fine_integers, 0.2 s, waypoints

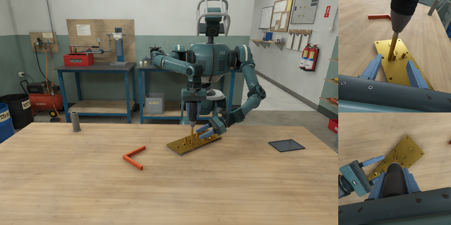R 588 -163 948, 1 0 -100, 5 -100 0, 37. L 571 -120 833, 13 -89 -44, -99 -14 0, 56. Base. Camera 1585 -283 1347, -93 1 -37, 0 100 0
58831,-16277,94806,-31364,-832,-157,3709,57138,-11951,83303,16589,-14428,10399,5644,0,0,0

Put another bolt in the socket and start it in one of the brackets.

58833,-16178,94406,-31356,-830,-134,2724,57156,-11961,83308,16590,-14428,10399,5644,-1,-8,0
